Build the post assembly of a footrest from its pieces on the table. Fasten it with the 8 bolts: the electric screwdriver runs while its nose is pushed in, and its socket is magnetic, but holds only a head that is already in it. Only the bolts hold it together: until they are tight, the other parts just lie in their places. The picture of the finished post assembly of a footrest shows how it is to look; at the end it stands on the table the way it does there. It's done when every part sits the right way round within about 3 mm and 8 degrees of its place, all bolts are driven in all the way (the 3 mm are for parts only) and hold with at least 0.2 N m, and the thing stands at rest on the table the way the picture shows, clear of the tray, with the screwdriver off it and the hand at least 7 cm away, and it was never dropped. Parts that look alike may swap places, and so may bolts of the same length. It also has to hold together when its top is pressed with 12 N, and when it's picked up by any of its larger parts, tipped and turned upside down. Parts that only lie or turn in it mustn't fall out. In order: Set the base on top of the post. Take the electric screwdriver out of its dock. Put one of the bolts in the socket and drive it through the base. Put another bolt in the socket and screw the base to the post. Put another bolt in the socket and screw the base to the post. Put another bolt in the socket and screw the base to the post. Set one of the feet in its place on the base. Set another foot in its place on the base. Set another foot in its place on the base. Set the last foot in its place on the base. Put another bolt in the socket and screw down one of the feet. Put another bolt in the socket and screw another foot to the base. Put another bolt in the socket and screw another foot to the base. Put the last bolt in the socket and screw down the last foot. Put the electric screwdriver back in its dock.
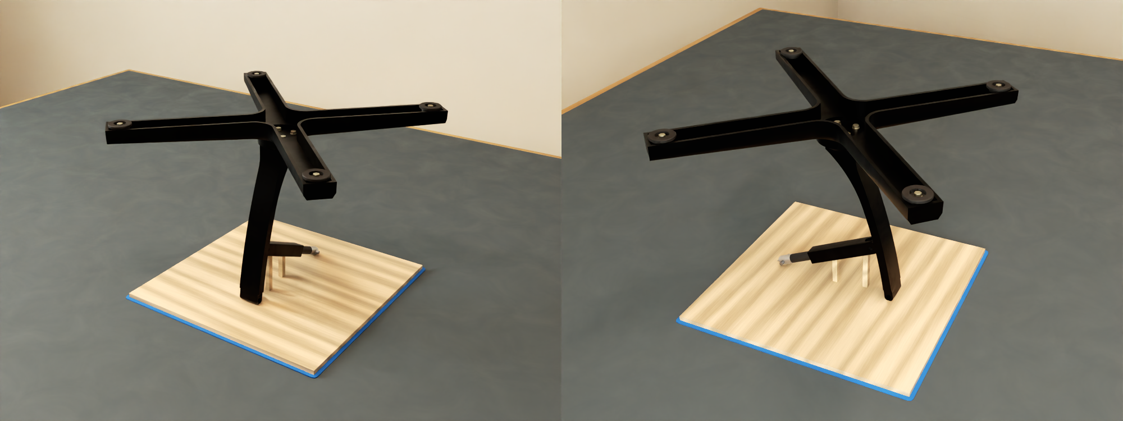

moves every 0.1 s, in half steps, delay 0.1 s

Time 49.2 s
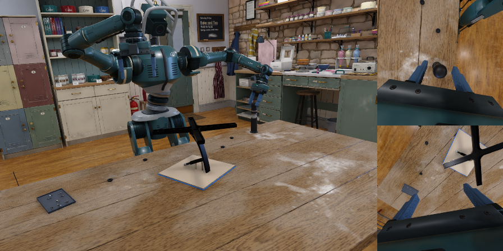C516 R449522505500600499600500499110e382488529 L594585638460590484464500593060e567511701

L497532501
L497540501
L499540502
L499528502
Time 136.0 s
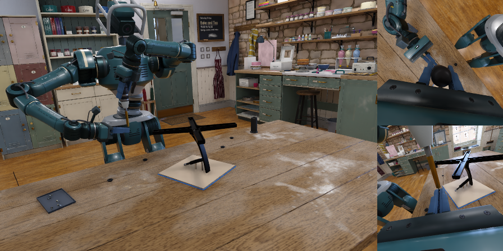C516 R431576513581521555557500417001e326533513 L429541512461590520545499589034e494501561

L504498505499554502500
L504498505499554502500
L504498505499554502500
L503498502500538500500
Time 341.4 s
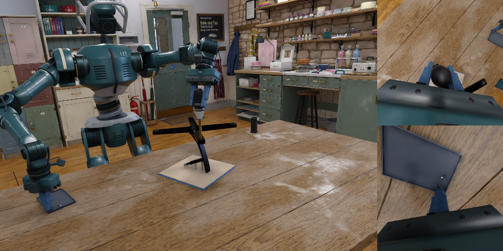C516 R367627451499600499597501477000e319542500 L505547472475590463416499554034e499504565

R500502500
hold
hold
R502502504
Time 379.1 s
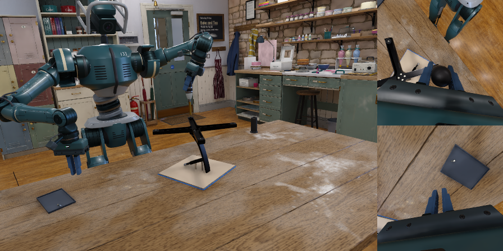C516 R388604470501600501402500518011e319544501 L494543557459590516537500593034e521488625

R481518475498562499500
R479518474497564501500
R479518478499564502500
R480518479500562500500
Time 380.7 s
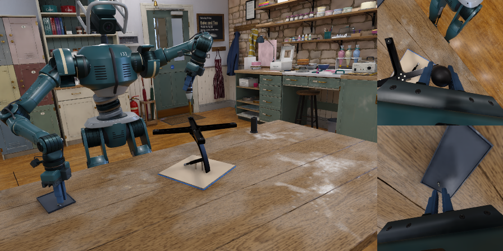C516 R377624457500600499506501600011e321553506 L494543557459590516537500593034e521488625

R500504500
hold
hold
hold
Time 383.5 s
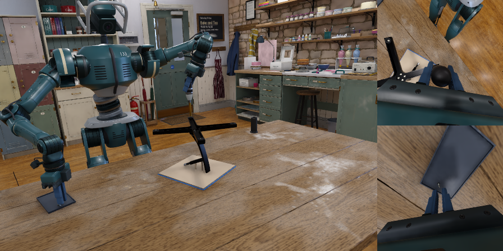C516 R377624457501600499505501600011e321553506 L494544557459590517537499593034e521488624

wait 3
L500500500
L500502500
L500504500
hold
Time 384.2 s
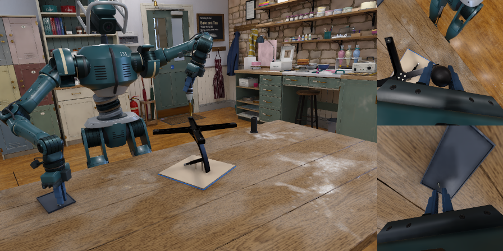C516 R377624457501600499505501600011e321553506 L495544557459590516537500593034e521488624

R500500500
L502504501
hold
hold
L500502500
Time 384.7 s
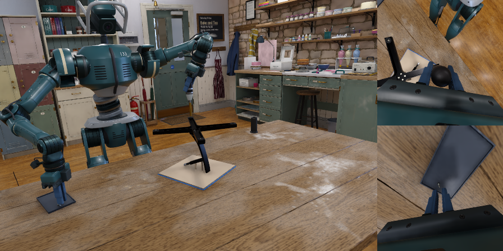C516 R377624457501600499505501600011e321553506 L495544557459590516536500593034e521488624

L499498502
L499494502
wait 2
L500502500
L500504500
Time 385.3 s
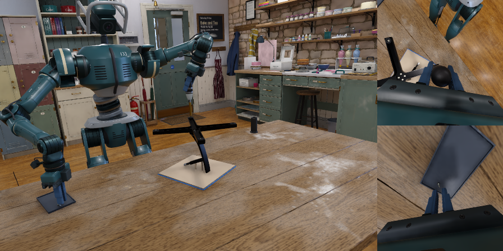C516 R377624457501600499505501600011e321553506 L495544557459590516536500593034e521488625

L500504500
L500504500
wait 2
L500504500
hold
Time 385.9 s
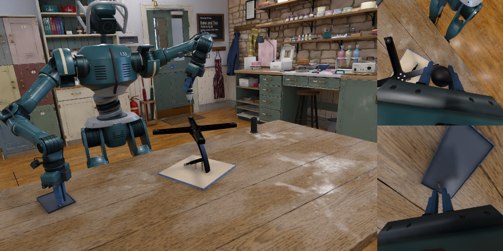C516 R377624457501600499505501600011e321553506 L495544557459590516537500593034e521488624

hold
L500500500
L500496500
L500496500
L497496501
L497498501
L500500500
L501504498
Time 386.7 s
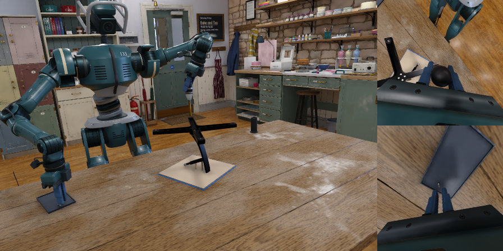C516 R377624457501600499505501600011e321553506 L494544557459590516537500593034e521488625

L500504500
L500504500
hold
hold
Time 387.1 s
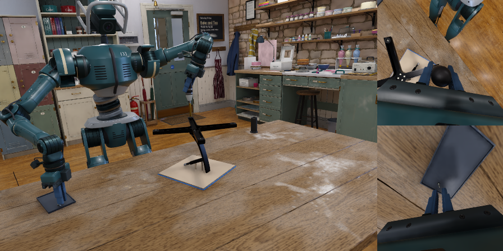C516 R377624457501600499505501600011e321553506 L494545557459590516536500593034e521489624

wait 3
L499500502
L498504503
L499506502
hold
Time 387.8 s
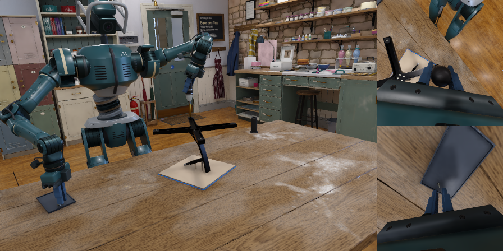C516 R377624457501600499505501600011e321553506 L494546557459590516536500593034e521489625

L500504500
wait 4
L500504500
L499504497
L501504496
L500502493
L502502494
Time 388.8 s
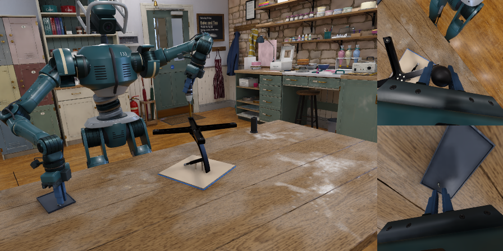C516 R377624457501600499505501600011e321553506 L494546557459589517537499593034e521489624

L502502494
hold
L501502496
hold
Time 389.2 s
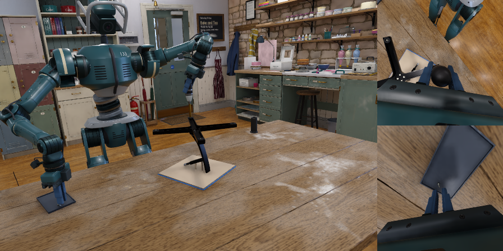C516 R377624457501600499505501600011e321553506 L494546556459589518536498593034e521488623

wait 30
R497500501500502500500 L501502498
R490502500500504500500 L501502503
R483502500500506500500 L501504506
R478502500500510500500 L501508503
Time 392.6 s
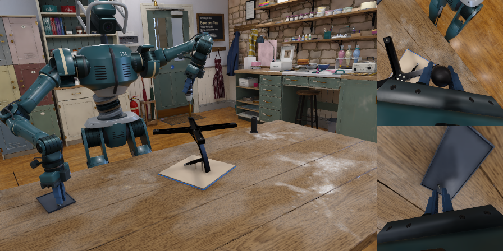C516 R375624457501600499508501600011e319553506 L494546557459589517537500593034e521489624

R480504501500510500500 L502512501
R487506501503506499500 L500514500e504514501
R492508502502504501500 L500514500
R497510501500502500500
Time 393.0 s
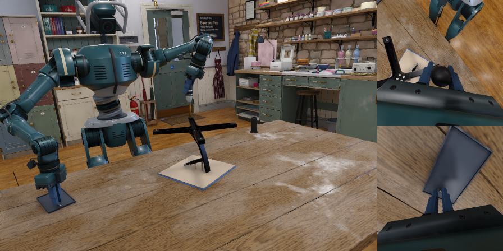C516 R372625458501600499513501599011e318553507 L494547557459590516537500593034e522491624

R500510500 L501512498
R501508498
R503506499
R502506501 L502512501
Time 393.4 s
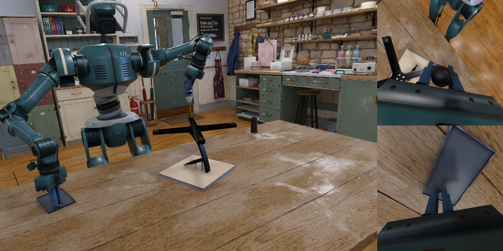C516 R372627458501600499513501599011e318553507 L494547557459590517537499593034e522491624

R500504500
R501504498
R501502498
hold
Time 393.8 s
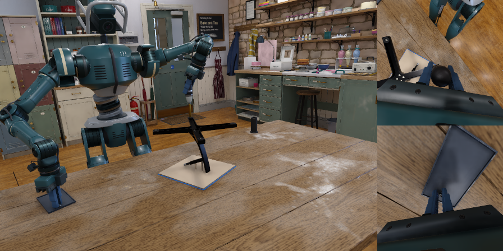C516 R372628458501600499513501599011e318554507 L494547557459590517537500593034e522491624

R500500500500500500490
hold
hold
hold
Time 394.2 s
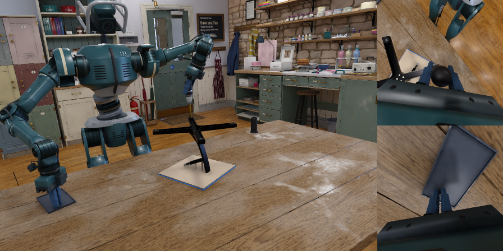C516 R372628458501600499513501599006e318553508 L494547557459590516537500593034e522491624

hold
R500500500 L500512500
R499498502 L501514498
R494498505
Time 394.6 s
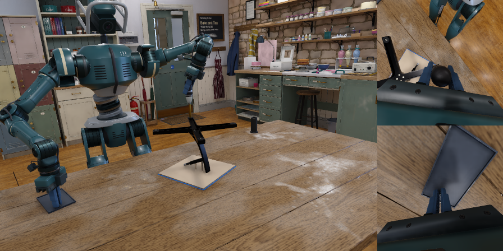C516 R371628458501600499513501599006e318553508 L494547557459590517537500593034e522491624

R490498510
R490500510 L502514501
R493502507
R498504503
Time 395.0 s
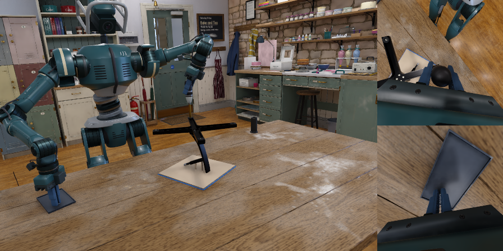C516 R369628460501600499513501599006e315553509 L494548557459590516537500593034e522491624

R500502500500500500514
R500500500500500500504
hold
R506500499
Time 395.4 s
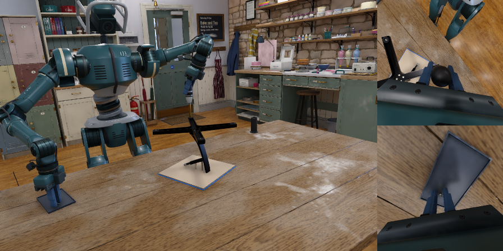C516 R369628460501600499513501599010e315553509 L494548557459589517537500593034e522491624

R509500497
R514500497
R518500498
R518502498
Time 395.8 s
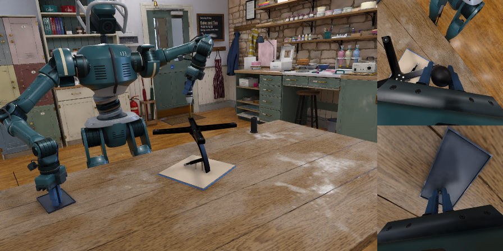C516 R372628460501600499513501599010e317553508 L494548557459589517537500593034e522491624

R514502497
R508504498
R506504499
R503504499
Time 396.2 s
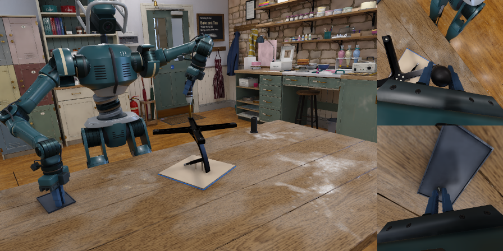C516 R374628459501600499513501599010e319554508 L494548557458589516536500593034e522491624

hold
R501504498500500500490
hold
hold
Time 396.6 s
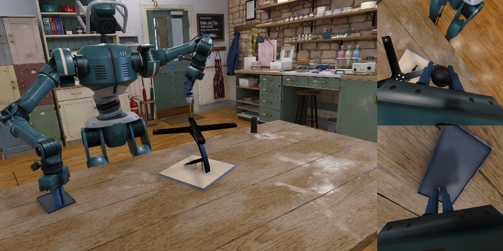C516 R374628460501600499513501599003e319554508 L494548557459590516536500593034e522491624

R500504500
hold
hold
hold
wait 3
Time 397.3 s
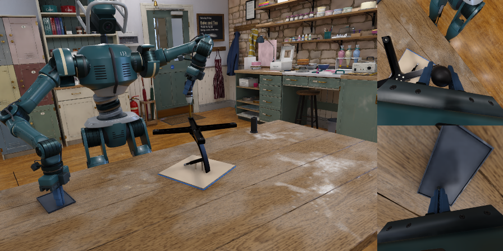C516 R374628459501600499513501599002e319554508 L494548557459590516537500593034e522491624

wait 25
R500502500
R500498500500498500500
R502490501500494500500 L501508498
R505478503500480500500 L502504501
R508468506500466500500 L502498501
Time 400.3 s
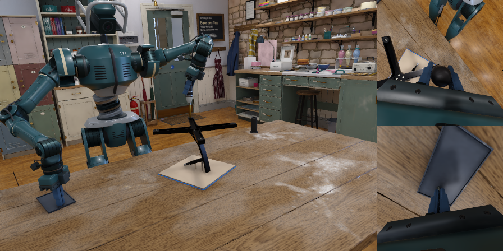C516 R374627460501600499510501600002e318553507 L494548557459589517537500593034e522491624

R512464508500450500500 L500494500
R512464511502438501500 L501490498
R514466515502432501500 L499482497
R514466515500432500500 L497474498500498500500
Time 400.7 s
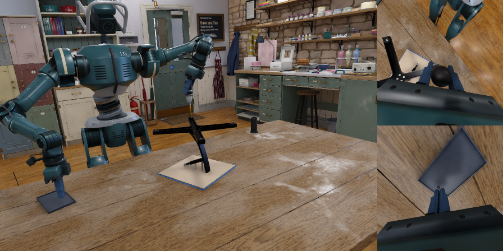C516 R377619462501600500472501596002e316550506 L494546557458589517537500593034e522490624

R514468515500432500500 L487474494498496499500
R519470515500430500500 L480478486500492500500
R522472518500430500500 L470482477500488500500
R521476519500432500500 L462486471500486500500
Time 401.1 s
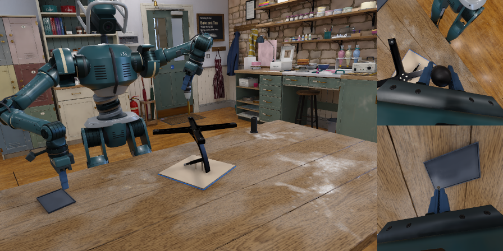C516 R381612465501600500429501570002e316546504 L491541555458590515532500595034e521488623

R522478520500432500500 L454490468500484500500
R523480523500432500500 L451494466499482502500
R526480523501432498500 L449494465499480502500
R526480523500432500500 L449494465500480500500e490480472
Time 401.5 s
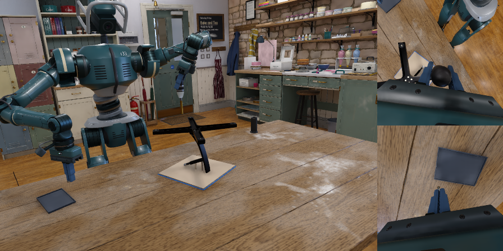C516 R386608470501600500404501528002e317545502 L482540548456590509521500598034e520486617

R527482524500432500500e511488488 L449494465500480500500
R526482523498432499500 L450494463500480500500
R526482523494432498500 L450494463500480500500
R527484521489434495500 L449494465500480500500
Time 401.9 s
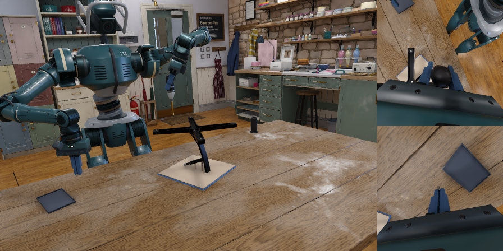C516 R391604475501600499402501479002e319542500 L471539541456590503506499600034e518481610

R528482519484436491500 L449494465499480502500
R527482516480438486500 L449494465499480502500
R527482516478438482500 L449494465500480500500
R528482519480440479500 L449492465500482500500
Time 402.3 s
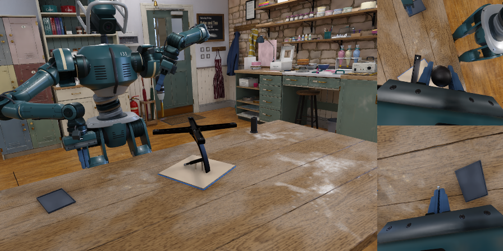C516 R397600479511599489422501437002e316541501 L461538533455589497492499600034e515478603

R531480519481440475500 L449492465500482500500
R532480520482440473500 L450492463500480500500e472472464
R533480523486440471500 L450494463498480499500
R531482526490440469500 L451494466498480499500
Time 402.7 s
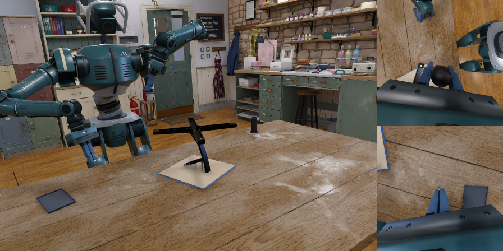C516 R403596484534593485457501410002e309538503 L450537526457590491478499598034e509473595

R531480526493440468500 L452494467499480502500
R531480529495440468500 L452494464499480502500
R530480528498440467500 L452494464500480500500
R527478528503440468500 L451496466500482500500
